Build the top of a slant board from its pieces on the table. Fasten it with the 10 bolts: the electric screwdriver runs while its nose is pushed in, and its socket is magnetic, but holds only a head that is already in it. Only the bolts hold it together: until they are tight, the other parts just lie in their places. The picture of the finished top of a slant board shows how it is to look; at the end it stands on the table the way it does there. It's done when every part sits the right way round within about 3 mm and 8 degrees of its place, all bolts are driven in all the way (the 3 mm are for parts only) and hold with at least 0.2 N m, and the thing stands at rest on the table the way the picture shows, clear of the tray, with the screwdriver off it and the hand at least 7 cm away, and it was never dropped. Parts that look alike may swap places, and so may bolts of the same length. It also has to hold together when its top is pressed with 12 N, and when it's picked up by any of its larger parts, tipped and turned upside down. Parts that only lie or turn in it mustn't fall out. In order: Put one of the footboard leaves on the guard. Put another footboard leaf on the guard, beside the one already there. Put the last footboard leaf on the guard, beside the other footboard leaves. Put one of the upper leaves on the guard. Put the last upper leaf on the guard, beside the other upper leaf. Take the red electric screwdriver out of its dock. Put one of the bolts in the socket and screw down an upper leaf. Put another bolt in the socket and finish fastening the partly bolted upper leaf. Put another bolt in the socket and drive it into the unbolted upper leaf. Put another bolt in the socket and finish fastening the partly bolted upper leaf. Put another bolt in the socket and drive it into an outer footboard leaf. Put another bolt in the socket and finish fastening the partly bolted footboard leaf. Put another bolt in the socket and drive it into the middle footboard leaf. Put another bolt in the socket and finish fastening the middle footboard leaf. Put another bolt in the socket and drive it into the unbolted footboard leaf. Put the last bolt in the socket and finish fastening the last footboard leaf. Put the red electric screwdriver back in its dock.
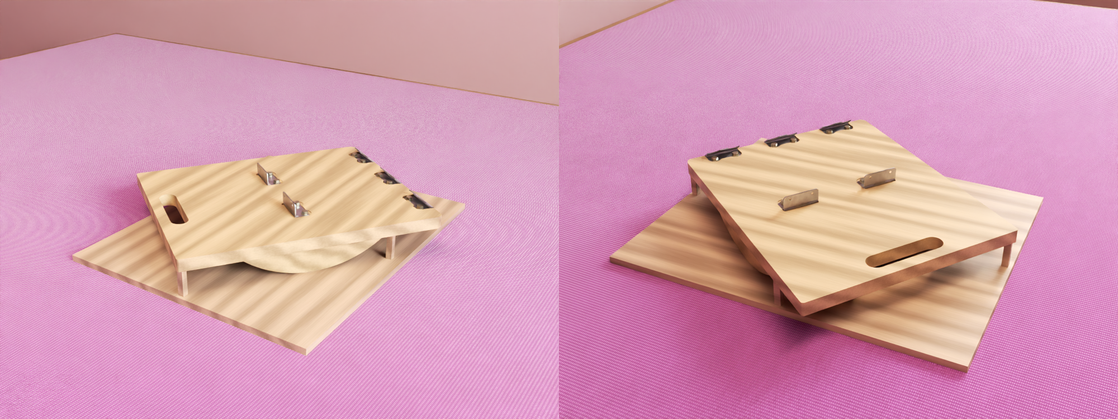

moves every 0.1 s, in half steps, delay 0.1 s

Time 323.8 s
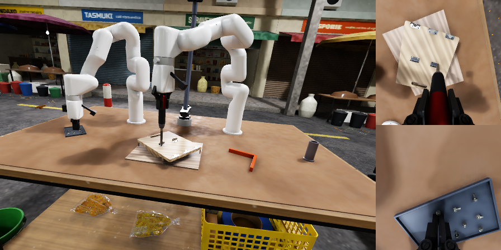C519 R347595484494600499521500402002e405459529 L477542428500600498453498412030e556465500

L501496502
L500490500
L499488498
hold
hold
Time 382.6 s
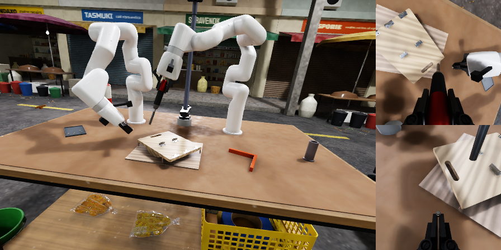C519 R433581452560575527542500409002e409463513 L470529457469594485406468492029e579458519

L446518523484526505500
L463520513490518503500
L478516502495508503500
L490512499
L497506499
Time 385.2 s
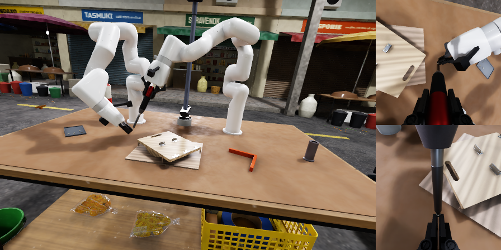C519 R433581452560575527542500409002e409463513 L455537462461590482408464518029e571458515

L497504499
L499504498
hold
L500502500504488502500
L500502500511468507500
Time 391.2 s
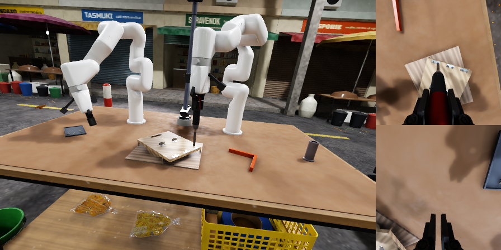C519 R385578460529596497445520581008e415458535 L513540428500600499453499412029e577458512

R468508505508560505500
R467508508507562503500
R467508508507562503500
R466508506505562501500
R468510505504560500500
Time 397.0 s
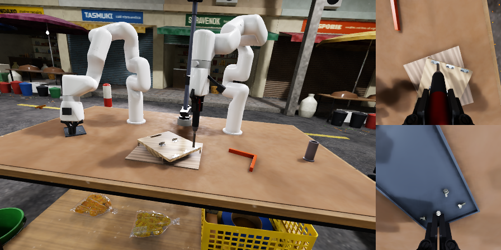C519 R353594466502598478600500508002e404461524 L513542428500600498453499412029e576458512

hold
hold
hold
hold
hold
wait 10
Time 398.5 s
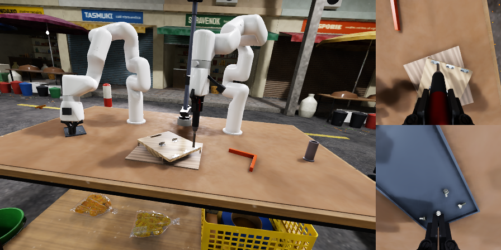C519 R353595466502598478600500508002e404461524 L513542428500600498453499412029e576458512

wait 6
L501504502
L501500502
L501496502
L501494502
L500492500
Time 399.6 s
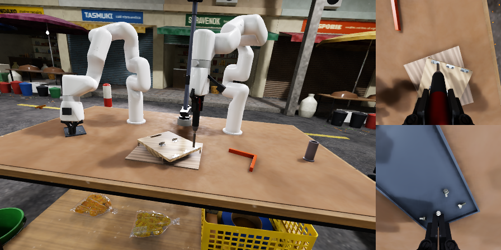C519 R353595466502598478600500508002e404461524 L513542428500600499453499412029e576458512

hold
hold
hold
hold
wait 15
L503502501
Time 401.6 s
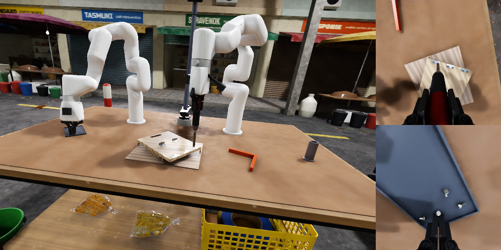C519 R353595466502598478600500508002e404461524 L513541428500600499453499412029e577458512

L503504501
L500504500
L499502498
L498506501
L500506500
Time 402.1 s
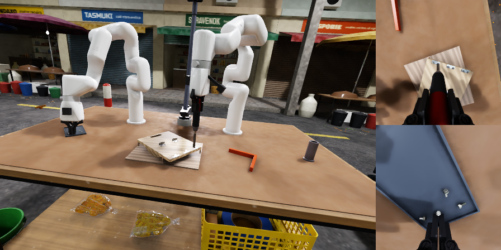C519 R353595466502598478600500508002e404461524 L513542428500600499453499412029e576458512

L500504500
hold
hold
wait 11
R501498502
R501492502 L501502502
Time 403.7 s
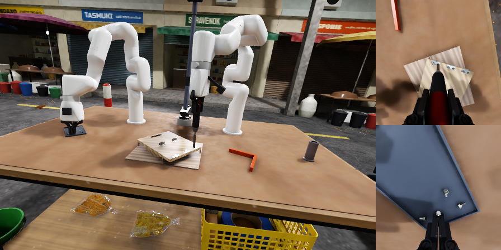C519 R353595466502598478600500508002e404461524 L513543428500600499453499412029e576458512

R502482499500496500500 L501504502
R505472497501488502500 L501508502
R512470497502476503500 L501510502
R519474496502462503500 L501510502
R525480494502452503500
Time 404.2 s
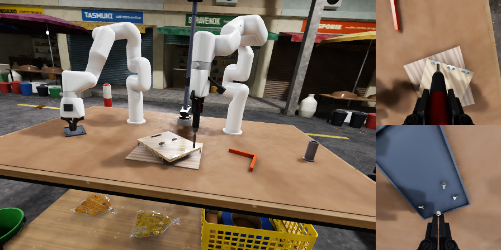C519 R356589465503598480598502522002e407459528 L514544428500600498453499412029e576458512

R527484495502444503500 L501510502
R531486493502440503500 L501510502
R531488493501440502500
R531488493501438502500
R530490496500440500500 L501510502
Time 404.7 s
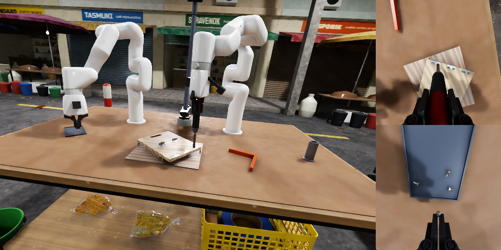C519 R363585464510598484572504569002e411458532 L514544428500600498453499412029e576458512

R532490495500440500500
R532490495497440499500
R533490492497440499500
R533492492497440499500
R533490492496438498500
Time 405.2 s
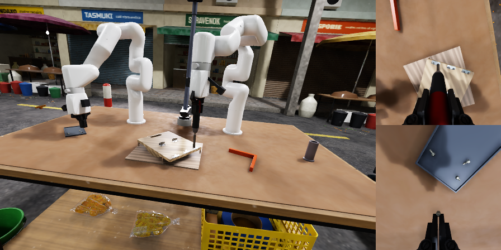C519 R372582462516598491522506597002e413458534 L514544428500600498453499412029e576458512

R530492496495440496500 L503510501
R532492495495440496500
R534494494494440494500
R531492493491442494500
R532494495491440494500
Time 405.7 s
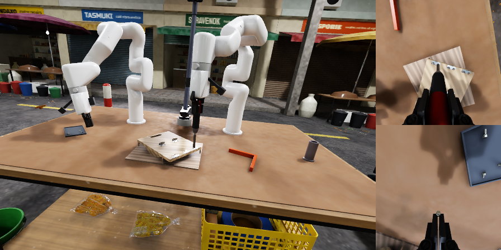C519 R380580460523597496471510595002e414458534 L514544428500600499453499412029e576458512

R532494495491440494500
R534494494490442492500
R534494494489442493500
R534496494488440491500 L501508502
R532496495488442491500
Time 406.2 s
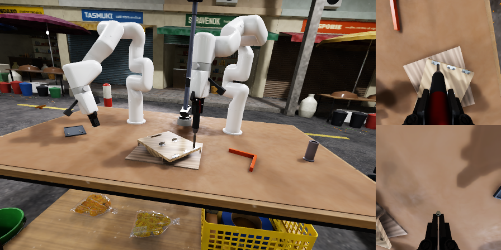C519 R390578459530596503422523558002e414458533 L514545428500600499453499412029e576458512

R532496495487442489500
R534496494487442489500
R532498495487442489500
R534498494486442488500
R532498495485444486500
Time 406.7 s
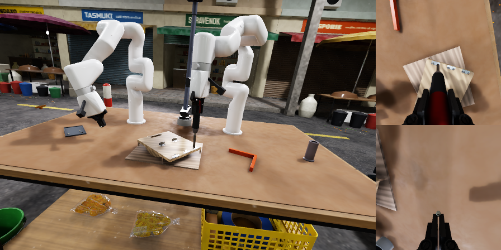C519 R399577457535593508406535506002e414458531 L514545428500600498453498412029e576458512

R534498494482442485500
R534498494482442485500
R534500494482444485500
R534500494482446485500
R535500495481444484500
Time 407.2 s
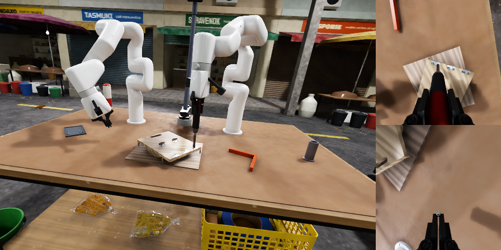C519 R408577455542590514424543451002e413459528 L514545428500600498453498412029e576458512

R532500495479446485500
R532500495478446483500
R534502494478446483500
R533502492477448481500
R534502494477448481500
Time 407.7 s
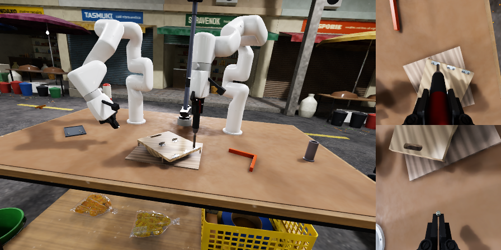C519 R416577454546587518461538416002e413459524 L514545428500600498453498412029e576458512

R532502495476446479500
R532504495476448479500
R532504495476450479500
R535506495476452479500
R531506493477458481500
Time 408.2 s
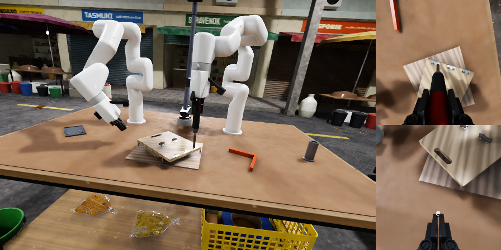C519 R427578452552582524518516403002e412461519 L514545428500600498453498412029e576458512

R528510500482466485500
R524508502487478489500
R515508502494490494500
R511506503498494497500
R505502501
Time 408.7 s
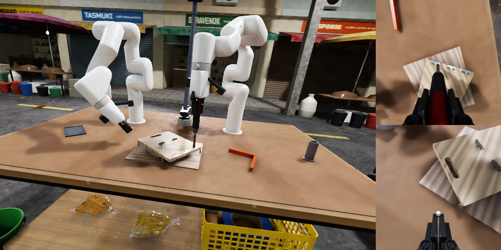C519 R433580452555579526541501409002e412462516 L514545428500600498453498412029e576458512

hold
hold
hold
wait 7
L501504502500496500500
L500498500500492500500
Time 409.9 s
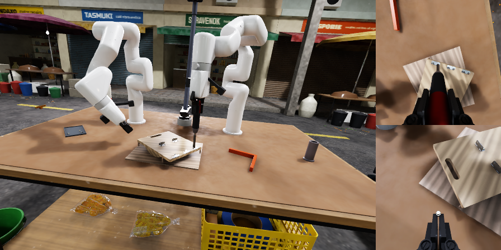C519 R433580452555579526542501409002e412462516 L514545428500600498453498412029e576458512

L500494500
L499490498500496500500
hold
hold
L500494500
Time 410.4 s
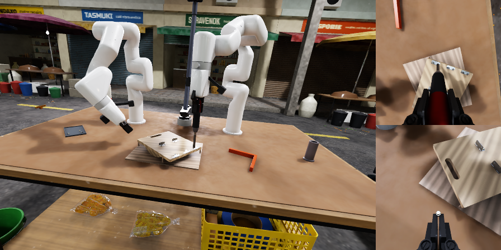C519 R433580452555579526542501409002e412462516 L514543428500600498457498410029e577458512

hold
hold
hold
L500496500
L500490500
L497480502500502500500
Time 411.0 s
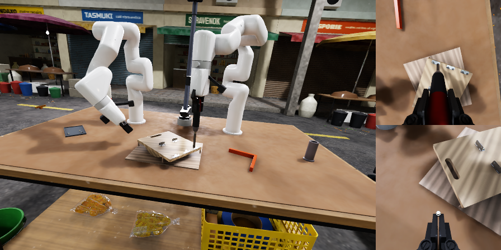C519 R433580452555579526542501409002e412462516 L514543428500600498457499410029e577458512

L486470508499510503500
L473464517498518504500
L455460527495530508500
L440460536493540511500
L428468543489548513500
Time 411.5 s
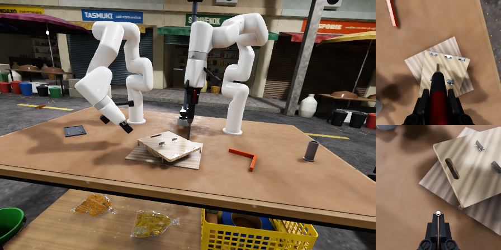C519 R433580452555579526542501409002e412462516 L506534433495600496442494419029e578458515

L422476549487552513500
R500500500498500501500 L417480552485554514500
L414482552483554515500
L416488551482554513500
L418492550481554511500
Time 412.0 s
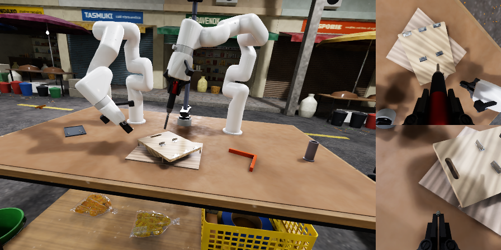C519 R433580452555580525542500409002e412462516 L485528446479597489412476458029e581458518

L416498551478552511500
L418504550476550510500
L426508544477544509500
L435510535481538507500
L452518524487526506500
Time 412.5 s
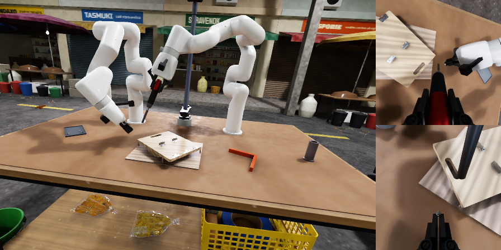C519 R433580452555580525542500409002e412462516 L463529460464592483407465507029e578458518

L465520516491516505500
L483514503497506502500
L492510498
hold
hold
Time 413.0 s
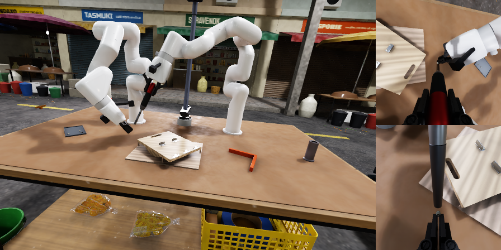C519 R433580452555580525542500409002e412462516 L456533462461590482409464518029e574458517

L502498499498500501500
hold
hold
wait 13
L497504499
L495512499
